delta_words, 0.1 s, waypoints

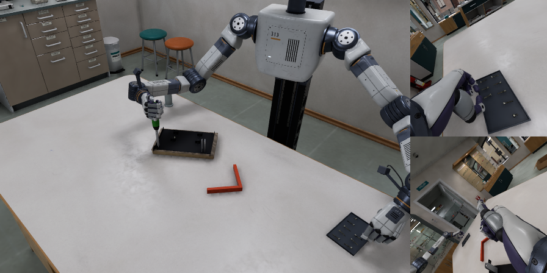R -141 617 1044, 95 0 -31, -31 -3 -95, 0, tips 54 100 78, 22 36 67, 6 34 71, -11 38 76, -29 47 79. L 501 818 609, -17 97 17, 73 0 68, 1, tips 17 -35 107, 19 -59 107, 6 -43 74, -10 -40 66, -21 -39 59. Base. Camera 856, 0 59 81, 100 0 0

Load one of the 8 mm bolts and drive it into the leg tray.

R left 2 near 1 tipaway 0t500500500i500501498m500502497r500501497l500501499 L left 1 near 1 close 1t500500500i500500500m500500500r500500499l500500500 B500499500
